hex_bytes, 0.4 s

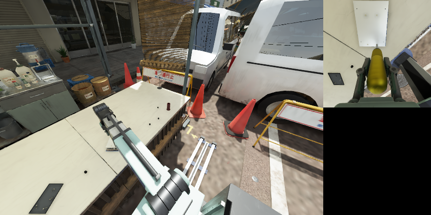R -374 654 505, 0 100 -1, 100 0 6, 35. Base. Head -54 39. Camera 871, 0 63 78, 100 0 0

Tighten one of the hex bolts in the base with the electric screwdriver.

8097FC7FF800800800FFF800800800800800
